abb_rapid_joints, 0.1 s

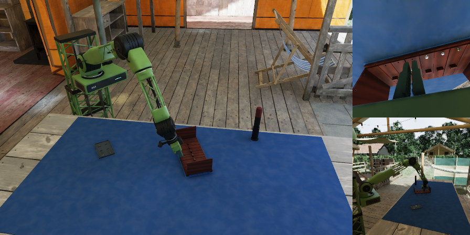R joints 4 63 84 37 30 -96, 1023 11 35, 16 29 -94, -87 49 0, 6. Torso joints 727. Base. Camera 1900 -779 1097, -63 54 -56, 67 74 -3
MoveAbsJ [3.7,62.8,84.0,37.0,29.9,-96.3], vmax, fine, tool0;
g_MoveTo 6.1;
Set_torso [727.3];
Set_base [0.0,0.0,0.0];

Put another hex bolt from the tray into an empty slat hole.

MoveAbsJ [3.8,63.0,84.1,37.9,29.8,-97.1], vmax, fine, tool0;
g_MoveTo 0.0;
Set_base [0.1,0.1,0.0];
